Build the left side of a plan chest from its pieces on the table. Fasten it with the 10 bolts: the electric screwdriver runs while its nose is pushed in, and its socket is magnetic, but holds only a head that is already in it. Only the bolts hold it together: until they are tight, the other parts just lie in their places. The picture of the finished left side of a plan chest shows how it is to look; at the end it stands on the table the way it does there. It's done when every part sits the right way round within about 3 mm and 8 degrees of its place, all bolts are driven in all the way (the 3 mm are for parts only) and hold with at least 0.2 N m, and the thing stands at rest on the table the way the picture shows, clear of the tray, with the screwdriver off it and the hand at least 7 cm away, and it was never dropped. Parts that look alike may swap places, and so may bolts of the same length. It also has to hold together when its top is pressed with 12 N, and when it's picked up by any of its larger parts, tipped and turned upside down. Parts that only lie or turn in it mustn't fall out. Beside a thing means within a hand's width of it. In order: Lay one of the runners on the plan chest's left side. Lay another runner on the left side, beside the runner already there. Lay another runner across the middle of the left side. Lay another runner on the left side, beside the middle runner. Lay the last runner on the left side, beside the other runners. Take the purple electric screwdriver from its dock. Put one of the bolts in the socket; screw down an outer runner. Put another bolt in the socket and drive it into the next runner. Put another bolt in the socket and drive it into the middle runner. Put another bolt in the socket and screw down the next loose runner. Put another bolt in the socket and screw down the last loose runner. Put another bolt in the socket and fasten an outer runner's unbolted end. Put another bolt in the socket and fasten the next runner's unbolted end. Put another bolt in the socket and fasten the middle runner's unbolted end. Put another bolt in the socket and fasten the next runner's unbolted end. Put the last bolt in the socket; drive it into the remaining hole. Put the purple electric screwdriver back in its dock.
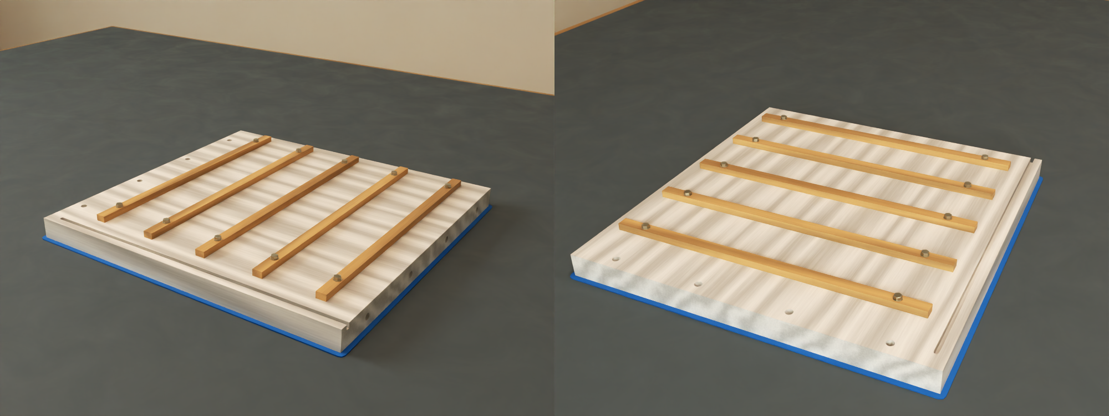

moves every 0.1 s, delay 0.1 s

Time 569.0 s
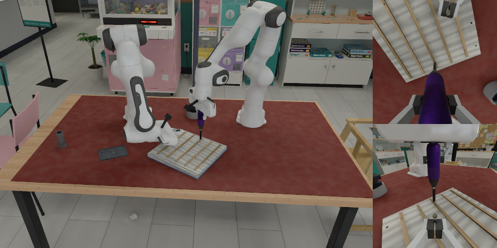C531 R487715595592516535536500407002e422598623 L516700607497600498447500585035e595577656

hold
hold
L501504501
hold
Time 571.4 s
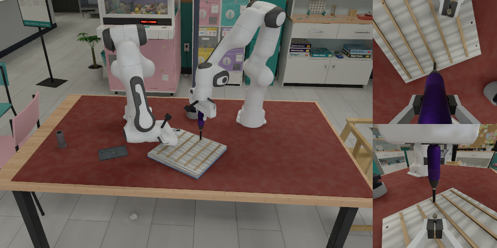C531 R487715595592516535536500407002e422598623 L516701606497600499447500585035e595577656

hold
hold
hold
hold
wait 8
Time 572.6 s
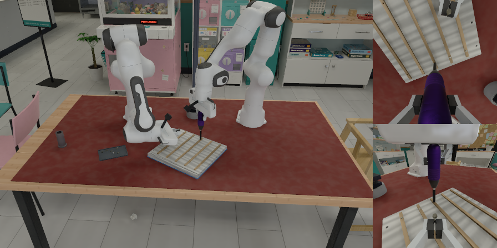C531 R487715595592516535536500407002e422598623 L516701606497600498447500585035e595577656

R500500500500500500497 L501502500
L501498500
L500492500
L500485500
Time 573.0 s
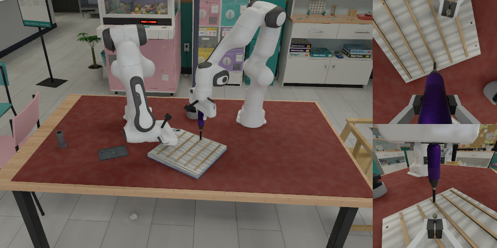C531 R487715595592516535536500407001e422598623 L516700606497600498447500585035e596577656

L497474498
L491466496
L484462494
L477459491
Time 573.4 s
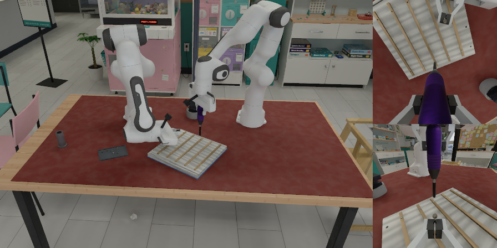C531 R487715595592516535536500407001e422598623 L514691606496600498447500585035e602577658

L471458489
L469460488
L467467488
L466476487
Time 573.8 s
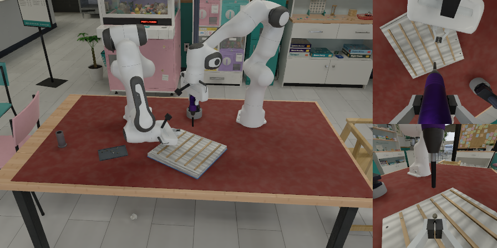C531 R487715595592516535536500407001e422598623 L503674601497600498447500585035e600577658

L469489488
L475499489
L483506492
L491509496
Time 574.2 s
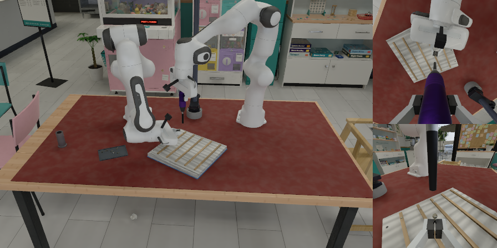C531 R487715595592516535536500407001e422598623 L490668596497600498447500585035e588578656

L497507498
L500504499
L500501499
hold
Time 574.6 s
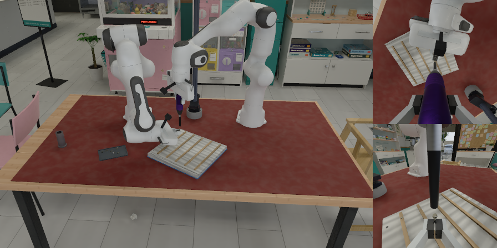C531 R487715595592516535536500407001e422598623 L488671595496600498447500585035e585578655

hold
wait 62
L500500500
L500504500
L500507500
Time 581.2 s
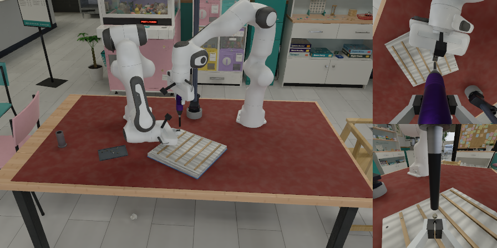C531 R487715595592516535536500407001e422598623 L488672595496600498447500585035e584578655

L499507499
L499504499
L499502500
L500501500
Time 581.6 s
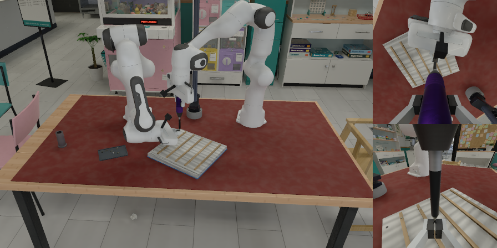C531 R487715595592516535536500407001e422598623 L487675595496600498447500585035e583579655

L500502500
L500502500
hold
hold
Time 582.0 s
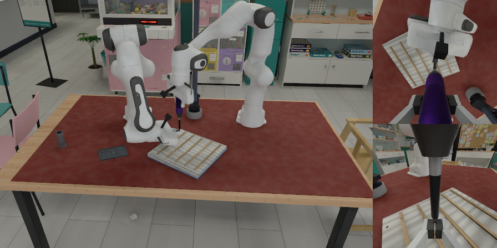C531 R487715595592516535536501407001e422598623 L487676595496600498447500585035e582579655

hold
R500499500
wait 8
L500498500
L500497500
L501496500
hold
L500499500
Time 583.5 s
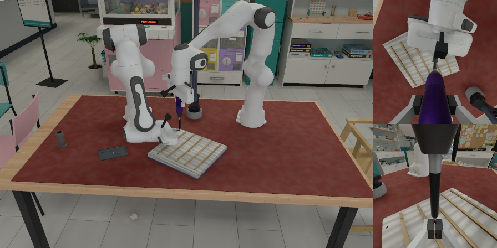C531 R487715595592516535536500407001e422598623 L488675595496600498447500585035e583579655

L500502500
L500502500
L500502500
hold
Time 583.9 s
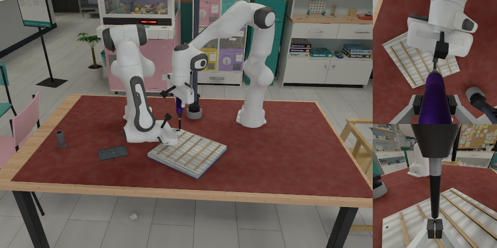C531 R487715595592516535536500407001e422598623 L488676595496600498447500585035e583579655

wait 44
R500501500500500500515
R500501500500500500508
hold
hold
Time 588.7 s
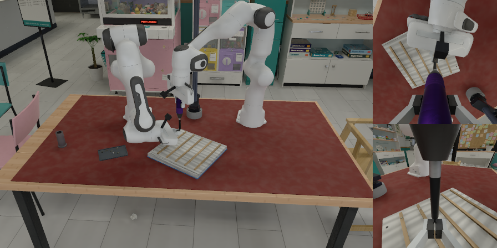C531 R487715595592516535536500407004e422598623 L488676595496600498447500585035e582579655

R498499499
R495499498
R489499496498500500500 L503500500
R484499495496499500500 L509503501
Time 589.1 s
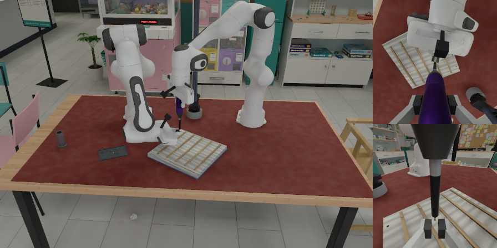C531 R486715594592516535536500407009e421598623 L487676595496600498447500585035e582579655

R479499494491498500500 L519506502
R476500494484497500500 L529508503
R476502495477495500500 L539511503e530497501
R478503497471493500500 L547514503
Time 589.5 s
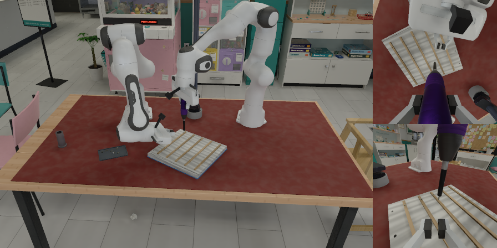C531 R477715592591521535538487408009e419596625 L495679596496600498447500585035e588578656

R479504497468491501500 L551517504
R478505497468489501500 L551518505
R478505497469488501500 L545519505
R477504497469487502500 L535518504
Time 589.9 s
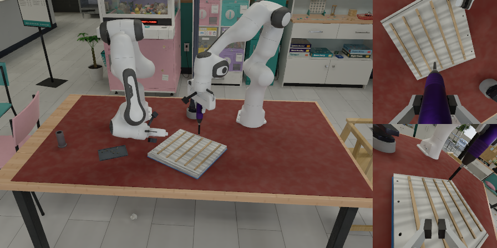C531 R468716591587537533549449429009e417592630 L516686597496600498447500585035e603577658

R478505498469485502500 L523516502
R478505498470484502500 L513513501
R478505497471483502500 L506510501
R478504497471481503500 L502506500
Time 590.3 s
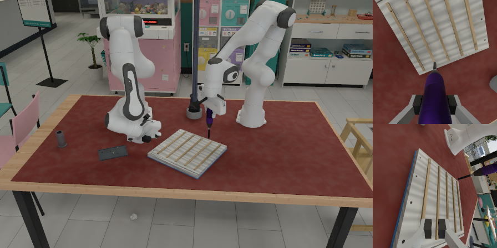C531 R458719590579553530561426471009e417589635 L527693598496600498447500585035e608578659

R478504497472480503500 L500503500
R478504497473479503500 L500500500
R478505498475478504500
R478504497476477504500
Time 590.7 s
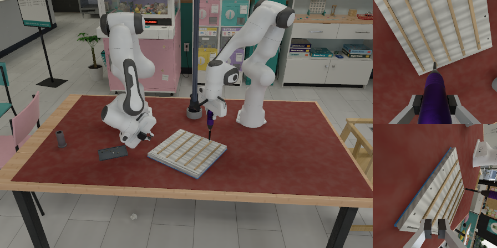C531 R448720589569568526564427523009e417586640 L528695599496600498447500585035e606578658

R478504497476476504500
R478505497477476505500
R478505497478475505500
R478505498480473506500
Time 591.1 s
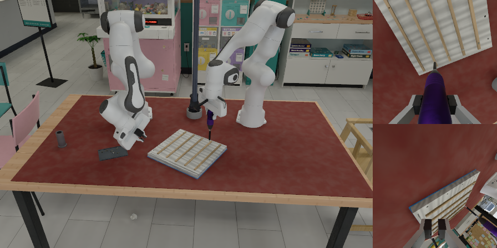C531 R439722587555580521551447568009e417584644 L528695599496600498447500585035e606578658

R477505498481472506500
R477505497482472507500
R477505498483472507500
R478504497484471508500
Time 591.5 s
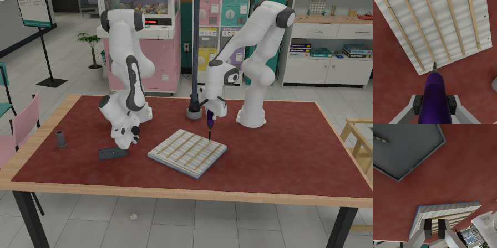C531 R429724586540590516519475595009e416583646 L528695599496600498447500585035e606578658

R478505497486470508500
R478506498487470509500
R478505498488470509500
R477504498490469510500
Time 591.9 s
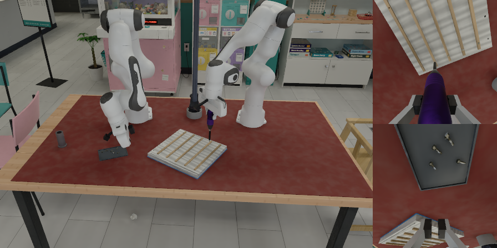C531 R419726585524597509476496597009e416583646 L528695599496600498447500585035e606578658

R477505498491470510500
R479507499493472510500
R483510500495476508500
R488513499497482506500
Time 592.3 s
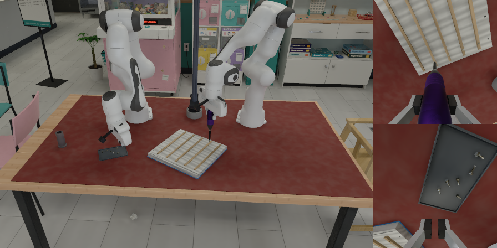C531 R409728584507600503436502577009e414584645 L528695599496600498447500585035e606578658

R492516500498490504500e502509481
R496518500499496503500
R499516500499499501500
R500511500
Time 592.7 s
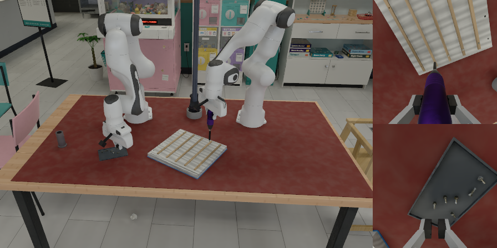C531 R406735584500600501422500563009e414587637 L528695599496600498447500585035e606578658

R500506500
hold
hold
hold
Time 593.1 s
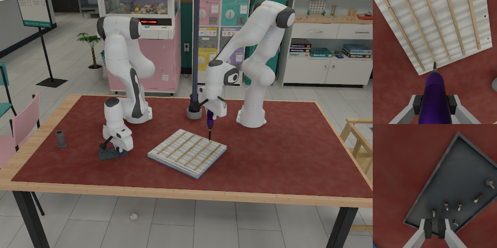C531 R406738584500600500422500563009e414590634 L528695599496600498447500585035e606578658

hold
hold
hold
hold
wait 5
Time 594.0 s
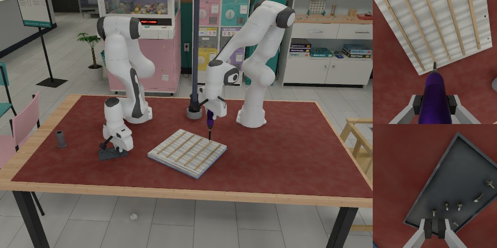C531 R406738584500600500422500563009e414589634 L528695599496600498447500585035e606578658

hold
hold
hold
hold
R500500500
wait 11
R501502500 L500500500
R501505500 L500501499
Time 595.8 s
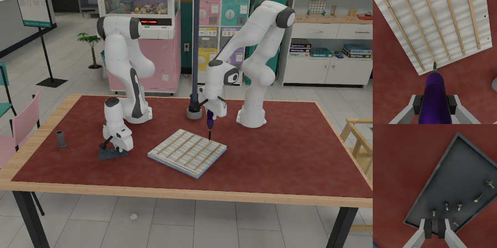C531 R406738584500600500422500563009e414590634 L528695599496600498447500585035e606578658

R501506500500501500500 L500502499
R500505500 L499502500
R500504500 L499502500
R500503500 L500503500
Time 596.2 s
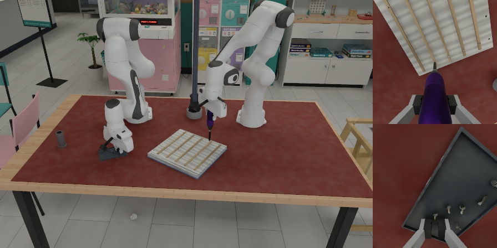C531 R406740584500600500423500564009e414591632 L527696598496600498447500585035e605578658

hold
hold
hold
hold
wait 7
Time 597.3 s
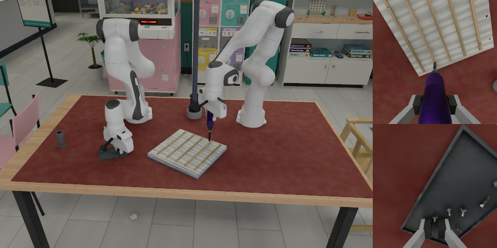C531 R406741584500600500423500564009e413591631 L527697598496600498447500585035e605578658

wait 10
R500500500500500500497
hold
hold
R500500500500500500497
hold
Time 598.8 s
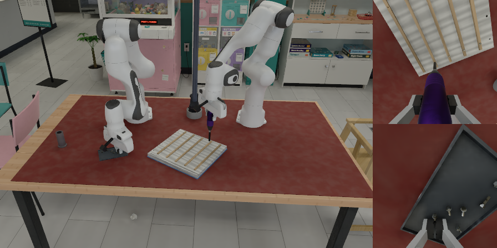C531 R406741584500600500423500564002e413591631 L527697598496600498447500585035e605578658

hold
R500500500500500500509
hold
hold
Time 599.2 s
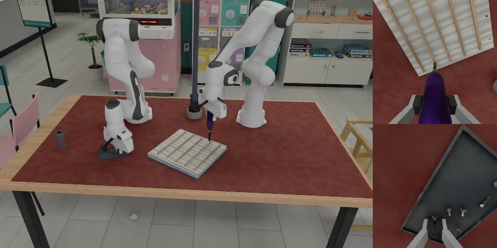C531 R406741584500600500423500564002e413591631 L527697598496600498447500585035e605578658

hold
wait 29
R500498500500500500490
R500494500 L500499500
R501488500500501500500 L501499501
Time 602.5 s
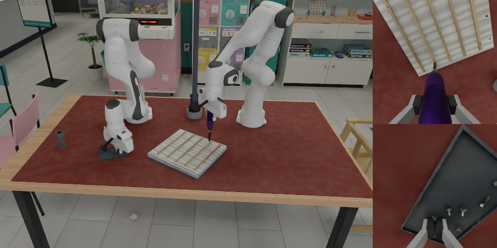C531 R406740584500600500423500564002e414591631 L527697598496600498447500585035e605578658

R503479501501502500500
R506470501501506498500 L501499500
R512462500502512496500 L501499501
R519458501504519493500
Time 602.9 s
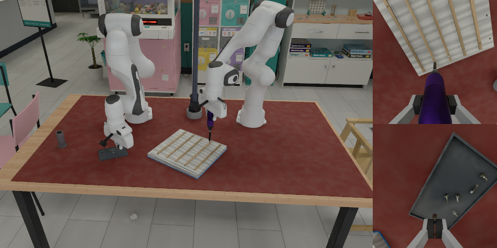C531 R407732584501600500426501567001e415586640 L528697599496600498447500585035e605578658

R525455501506525491500 L499499499
R529457502508529490500 L498499498
R531460502510530490500 L499500499
R532467503512531490500
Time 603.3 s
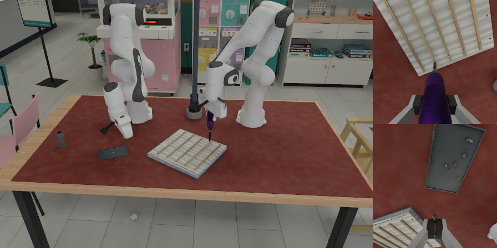C531 R417714585513599505454502589001e417579660 L528697598496600498447500585035e605578658

R532474503513531490500 L500500500
R533481503514531491500
R533486503515530491500
R532490503516530492500
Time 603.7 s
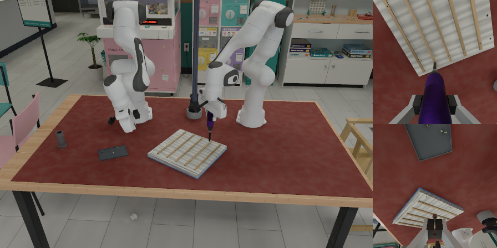C531 R430703586530595512499487599001e418577670 L528697598496600498447500585035e604578658

R532493502517529492500
R532496502519529493500
R533498502520528493500
R533499503521527494500
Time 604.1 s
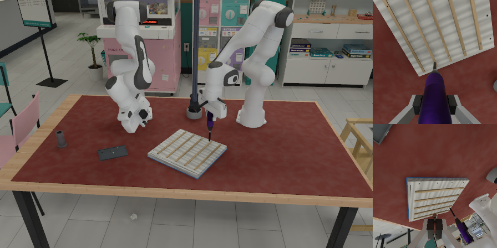C531 R444699587547587518538462584001e419577668 L528697598496600498447500585035e604578658

R532499503522526495500
R531499503524526495500
R531499503525525495500
R532499503525523496500
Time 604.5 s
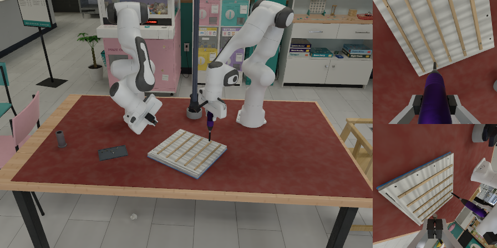C531 R458699589561576524561436547001e420578663 L528697598496600498447500585035e604578658

R532500503526522496500
R531502503528522496500
R531503502529520497500
R531504502529519498500
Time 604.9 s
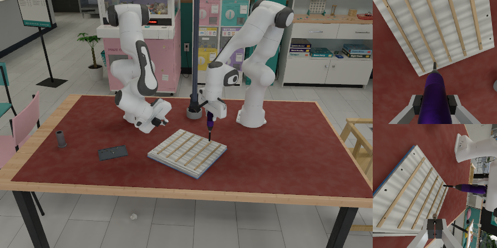C531 R471699590573562528565424497001e422580656 L528697598496600498447500585035e604578658

R531505502530518498500
R530507502530516498500
R530510503531515498500
R531514503532514498500
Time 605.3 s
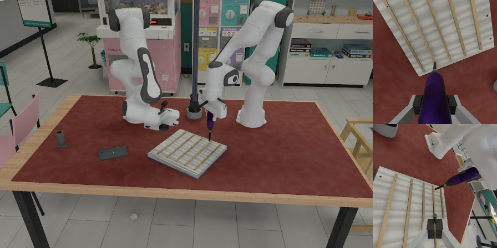C531 R484701591583546532556436448001e424583647 L528697598496600498447500585035e604578658

R531519503533512498500
R531521503533511499500
R529522503531509499500
R525520503527507500500
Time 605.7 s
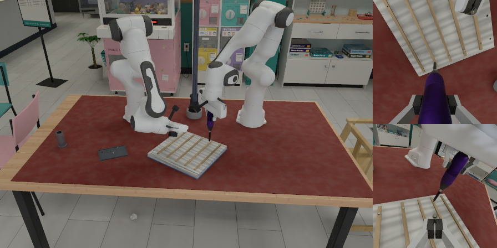C531 R498708592589529535543469415001e428591633 L528697598496600498447500585035e604578658

R520517502522505500500
R514511501515503500500
R506506501508502500500
R501502500502501500500
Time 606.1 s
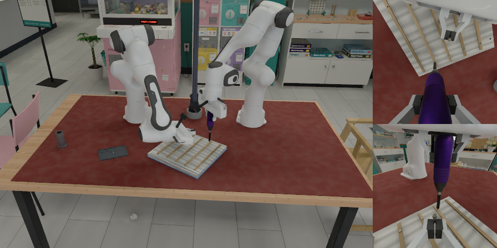C531 R506715594592517536537499407001e431600622 L528697598496600498447500585035e604578658

R500501500
hold
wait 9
L500500500
L500502500
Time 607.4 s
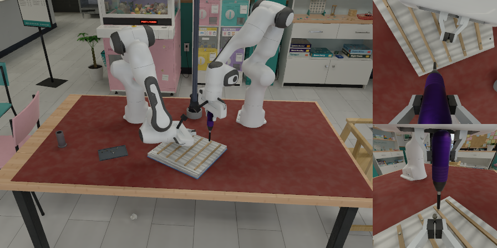C531 R507715593592516536536501407001e431600622 L528697598496600498447500585035e604578658

L500503500
L500503500
L500503500
L500503501
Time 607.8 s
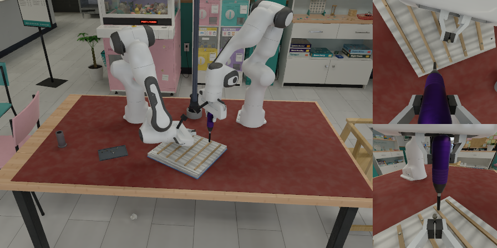C531 R507715593592516536536501407001e431600622 L528699598496600498447500585035e603577657

L500504500
L500505500
L500505500
L500505501
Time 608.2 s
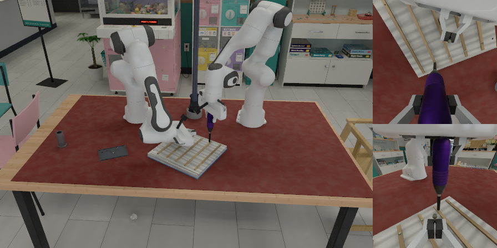C531 R507715593592516536536500407001e431600622 L528699598497600498447500585035e602577657

hold
hold
L501504500
hold
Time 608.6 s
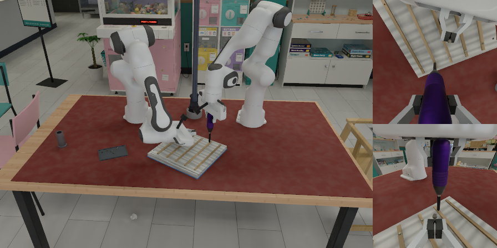C531 R507715593592516536536500407001e431600622 L528700598497600498447500585035e602577657

hold
hold
hold
hold
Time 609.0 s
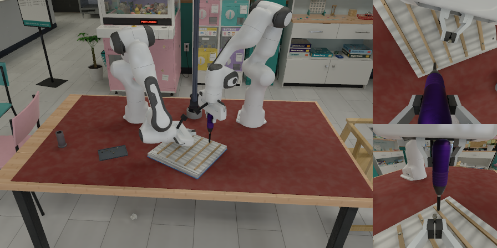C531 R507715593592516536536500407001e431600622 L528700598497600498447500585035e602577657

L500504500
hold
hold
hold
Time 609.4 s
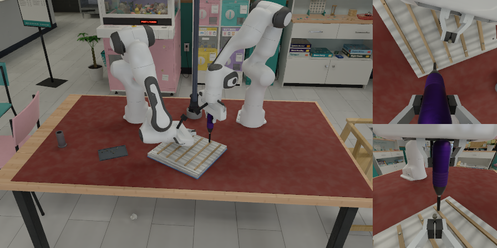C531 R507715593592516536536500407001e431600622 L528700598497600499447500585035e601577656

L501504500
hold
L500504500
L500504500
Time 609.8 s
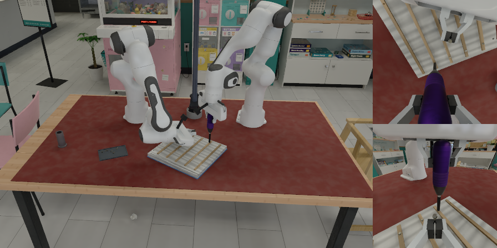C531 R507715593592516536536500407001e431600622 L528700598496600499447499585035e601577656

L500505500
hold
L500505501
hold
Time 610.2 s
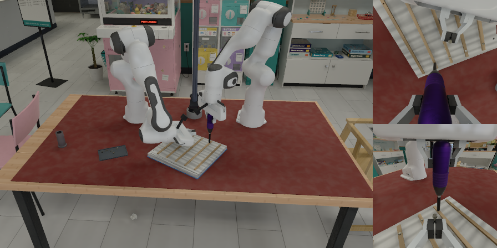C531 R507715593592516536536500407001e431600622 L528700598497600499447500585035e601577656

hold
hold
hold
hold
